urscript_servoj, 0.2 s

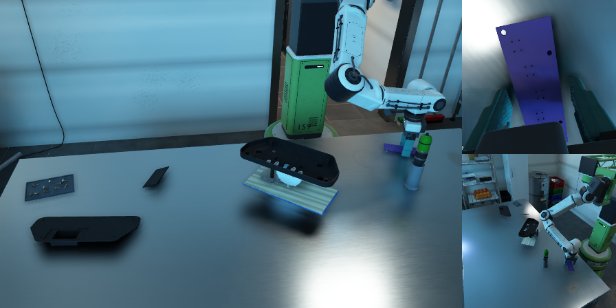R joints 30 60 -120 115 -130 79 -149, 541 188 19, 0 1 -100, 92 -40 0, 65. Torso joints 489. Base. Camera 1737 -635 844, -83 12 -55, 14 99 0
servoj([0.5187, 1.0442, -2.0967, 2.0016, -2.2774, 1.3816, -2.6056])
rq_move(78)
set_torso([0.489])
set_base([0.000, 0.000, 0.0000])

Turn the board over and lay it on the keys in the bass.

servoj([0.5187, 1.0442, -2.0970, 2.0010, -2.2773, 1.3806, -2.6058])
rq_move(88)
